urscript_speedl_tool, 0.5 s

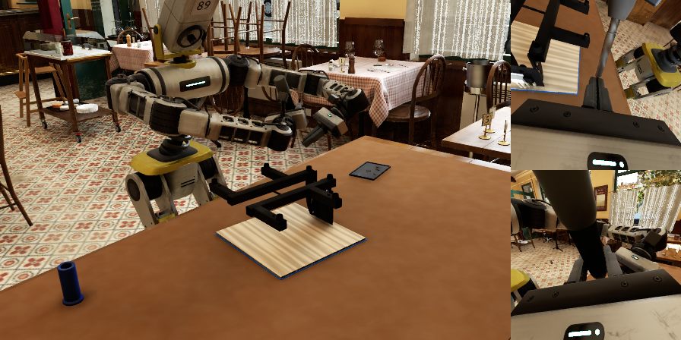R 94 379 1452, 24 -11 96, 94 -23 -26, 29. L 137 493 1474, -80 52 -30, -43 -16 89, 2. Base. Camera 690, -2 37 93, 100 4 0

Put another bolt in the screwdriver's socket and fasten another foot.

speedl(in_tool([0.001, 0.006, 0.000, -0.28, 0.01, 0.08]), a=5) # right
rq_move(255) # right
speedl(in_tool([0.001, 0.007, 0.002, 0.57, 0.01, -0.08]), a=5) # left
rq_move(255) # left
set_base([0.000, 0.000, 0.000])
